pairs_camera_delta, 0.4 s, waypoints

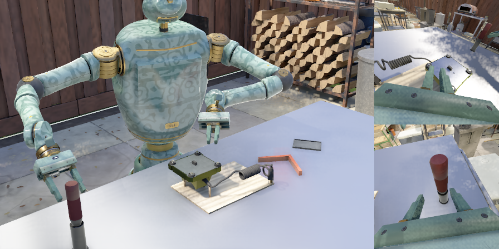R -330 193 1319, 54 78 -32, -73 24 -64, 64. L 88 54 1636, -11 70 -70, -99 1 17, 15. Base. Camera 1623, -2 -92 -40

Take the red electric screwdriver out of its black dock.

R: position x=-5 y=+9 z=-16 rotation rx=-0.1 ry=+4.2 rz=-2.0 | L: position x=+0 y=+0 z=+0 | base forward=+0 left=+0 turn_left=+0.0
